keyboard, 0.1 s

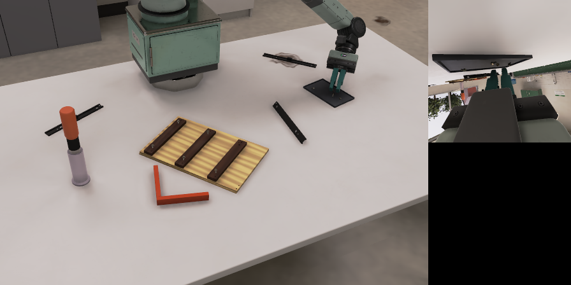R 423 851 1367, -30 58 -76, 93 0 -37, 11. Camera 884, 1 63 78, 100 -2 0

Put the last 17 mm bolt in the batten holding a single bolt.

> f3
